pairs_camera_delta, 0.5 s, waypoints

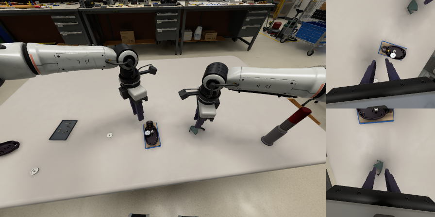R 155 60 557, 4 58 82, 8 -81 57, 32. L -110 28 550, 0 70 72, 60 57 -56, 35. Base. Head 2 47. Camera 520, 0 -68 -73

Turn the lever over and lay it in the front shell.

R: position x=+2 y=+10 z=+23 rotation rx=+0.8 ry=+2.0 rz=+3.2 | L: position x=+1 y=-1 z=-1 rotation rx=+0.2 ry=-0.2 rz=+0.6 | base forward=+0 left=+0 turn_left=+0.0
